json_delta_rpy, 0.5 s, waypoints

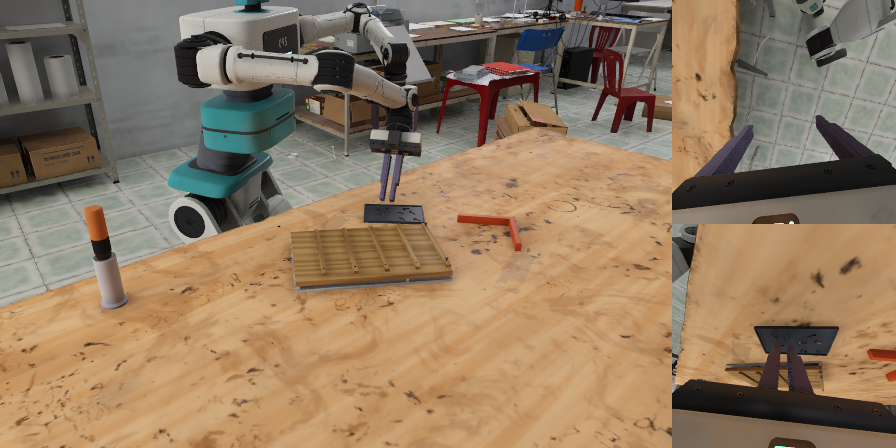R 462 -97 41, 4 -63 -77, 100 6 0, 13. L 376 299 62, 0 1 -100, -97 23 0, 116. Base. Camera 751 -1279 580, -30 84 -45, 94 34 0

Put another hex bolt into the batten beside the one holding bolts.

{"right": {"position": {"x": 0.3, "y": 1.1, "z": -19.8}, "rotation": {"roll": 0.6, "pitch": 0.0, "yaw": -0.8}}}
